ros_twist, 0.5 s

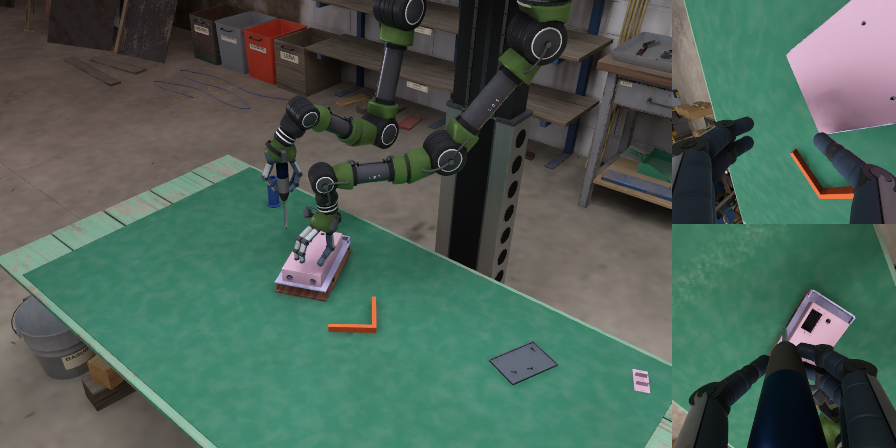R 531 -285 278, 0 0 -100, -87 49 0, 26, tips 0 -22 145, 12 21 146, -12 21 146. L 604 -104 143, 57 2 -82, -81 14 -57, 65, tips 0 41 145, 12 -41 147, -12 -40 146. Base. Camera 1633 961 1231, -61 -57 -55, -68 73 -1

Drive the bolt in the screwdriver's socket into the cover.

right_twist: {linear: {x: 0.035, y: 0.105, z: -0.012}, angular: {x: 0.00, y: 0.00, z: 0.00}}
right_gripper: {position: 0.011}
right_thumb: {thumb_x: 0.000, thumb_y: 0.000, thumb_z: 0.000}
right_index: {index_x: 0.000, index_y: 0.000, index_z: 0.000}
right_middle: {middle_x: 0.000, middle_y: 0.000, middle_z: 0.000}
left_twist: {linear: {x: -0.042, y: 0.204, z: -0.030}, angular: {x: 0.18, y: 0.10, z: -0.68}}
left_gripper: {position: 0.065}
left_thumb: {thumb_x: 0.000, thumb_y: 0.000, thumb_z: 0.000}
left_index: {index_x: 0.000, index_y: 0.000, index_z: 0.000}
left_middle: {middle_x: 0.000, middle_y: 0.000, middle_z: 0.000}
cmd_vel: {linear: {x: 0.000, y: 0.000}, angular: {z: 0.000}}
